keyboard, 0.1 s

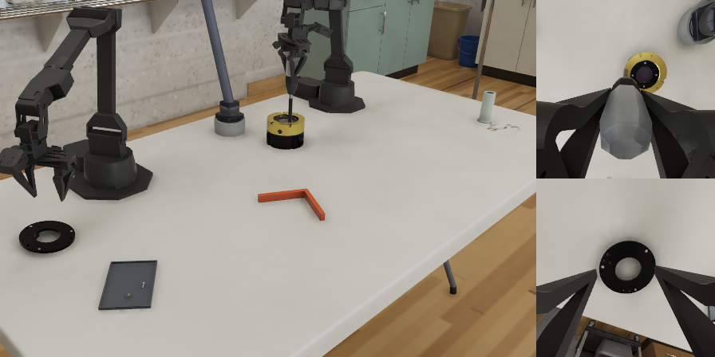R -471 604 1100, 0 100 0, 97 0 -25, 66. L 77 468 1596, 0 100 -1, -36 1 93, 33. Camera 703, 1 45 89, 100 -2 0

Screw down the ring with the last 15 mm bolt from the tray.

L> f1 x4
